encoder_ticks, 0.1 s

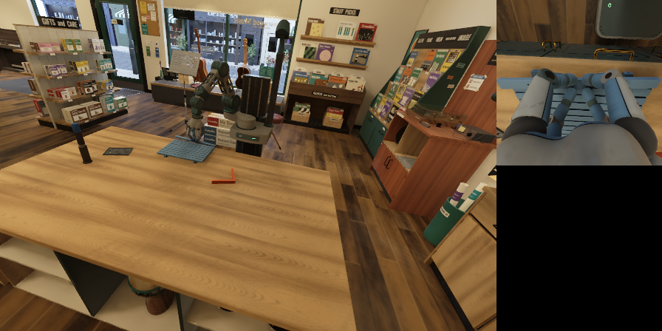R joints 111 -87 22 120 4 36 -73, 308 -310 54, 1 -6 -100, 68 73 -4, 21, tips 0 -19 157, 19 0 157, 0 20 157, -20 0 158. Torso joints 537. Base. Camera 1578 340 695, -84 -16 -51, -24 96 10
3306,1059,2298,3415,2088,2460,1219,21,0,-19,157,19,0,157,0,20,157,-20,0,158,537,0,0,2048

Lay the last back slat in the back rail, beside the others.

3307,1062,2302,3414,2088,2456,1219,6,0,1,145,-11,0,138,0,-11,138,12,0,138,537,0,0,2048
